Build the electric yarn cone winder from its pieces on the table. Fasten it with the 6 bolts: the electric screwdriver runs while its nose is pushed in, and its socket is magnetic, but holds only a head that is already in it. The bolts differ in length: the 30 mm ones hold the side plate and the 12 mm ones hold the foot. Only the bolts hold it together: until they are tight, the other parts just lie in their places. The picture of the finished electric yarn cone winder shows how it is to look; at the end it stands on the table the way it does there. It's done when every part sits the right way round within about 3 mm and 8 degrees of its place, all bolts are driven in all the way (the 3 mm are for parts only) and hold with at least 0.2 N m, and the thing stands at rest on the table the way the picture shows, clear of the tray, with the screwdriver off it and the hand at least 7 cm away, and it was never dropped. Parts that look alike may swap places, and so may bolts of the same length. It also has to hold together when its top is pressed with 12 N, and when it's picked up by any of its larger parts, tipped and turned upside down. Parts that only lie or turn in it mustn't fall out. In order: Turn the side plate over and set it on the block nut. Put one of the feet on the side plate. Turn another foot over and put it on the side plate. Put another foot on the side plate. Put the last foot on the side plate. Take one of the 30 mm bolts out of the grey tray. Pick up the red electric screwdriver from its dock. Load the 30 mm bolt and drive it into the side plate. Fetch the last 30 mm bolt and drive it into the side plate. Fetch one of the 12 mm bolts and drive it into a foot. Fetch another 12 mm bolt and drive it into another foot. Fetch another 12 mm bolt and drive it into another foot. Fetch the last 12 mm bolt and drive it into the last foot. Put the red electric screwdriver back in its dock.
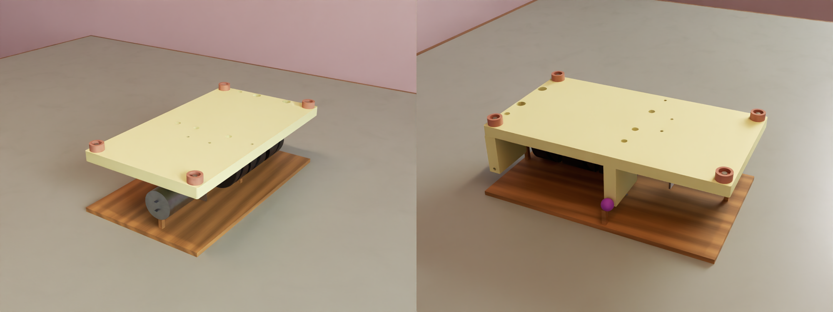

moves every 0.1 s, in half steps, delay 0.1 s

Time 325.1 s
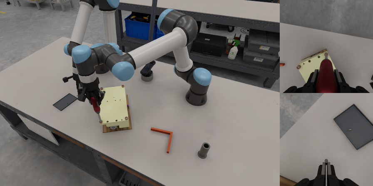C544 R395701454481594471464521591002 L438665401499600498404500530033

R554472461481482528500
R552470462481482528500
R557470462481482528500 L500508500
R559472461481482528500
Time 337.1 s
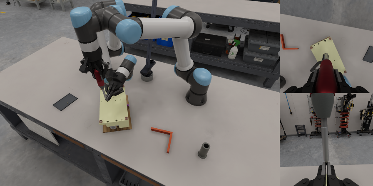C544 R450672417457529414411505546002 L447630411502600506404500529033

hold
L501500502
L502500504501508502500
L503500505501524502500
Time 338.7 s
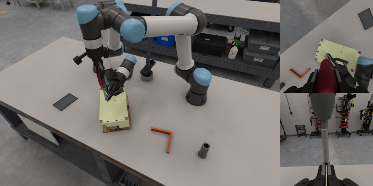C544 R450672417457528414411505546002 L448630414498600501456499590033

L501498502499538498500
L501498502499538498500
L502498504499538498500
L501498502500538500500
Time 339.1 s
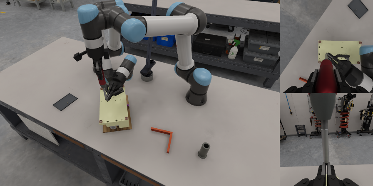C544 R450672417457528414411505546002 L449630414498600500487500599033

L500498500499526498500
L500498500501504497500
L500498500501494497500
hold
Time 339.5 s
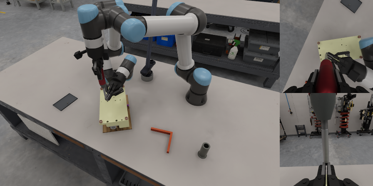C544 R450672417457528414411505546002 L449630414498600500501500600033

L503498501500498500500
hold
hold
hold
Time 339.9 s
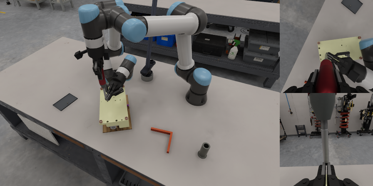C544 R450672417457528414411505546002 L449630414497600500499500600033

hold
L500498500
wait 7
L500496500
L500490500
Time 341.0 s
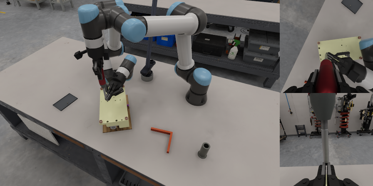C544 R450672417457528414411505546002 L449630414498600500499500600033

L501484502
L501480502
L500482500
L499488498
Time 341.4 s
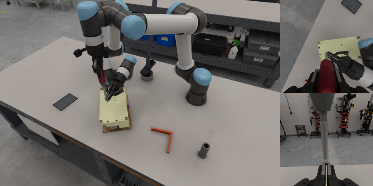C544 R450672417457528414411505546002 L449627415498600500499500600033

hold
hold
hold
R500502500
hold
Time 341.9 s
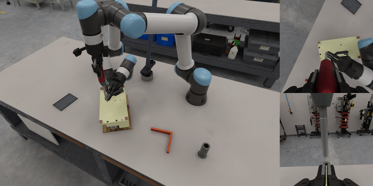C544 R450672417457528414411505546002 L449626414498600500499500600033

R500500500
hold
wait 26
L500502500
L501508502498500501500
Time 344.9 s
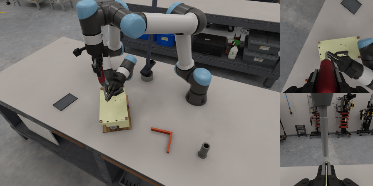C544 R450672417457528414411505546002 L449626414498600500499500600033

L499510503496500500500
L499506503
L499506503498500501500
L501506502
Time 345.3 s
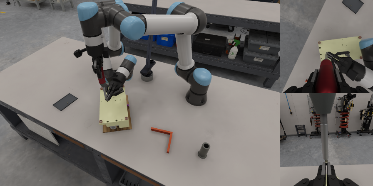C544 R450672417457528414411505546002 L449628415498600498499502600033

L500506500
hold
L500500500
hold
R500498500 L501500502
L501502502
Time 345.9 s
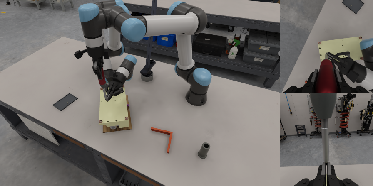C544 R450672417457529414411505546002 L449630415498600498499502600033

L501502502
L501500502500498500500
L502500504498486501500
L503500505496472502500
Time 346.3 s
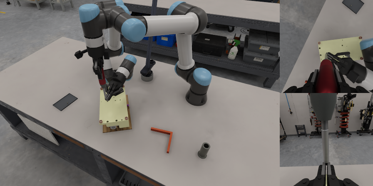C544 R450672417457529414411505546002 L449630415497600498499502600033

L505500504497464504500
L505500504497462504500
L505500504497462504500
L502500504499460503500
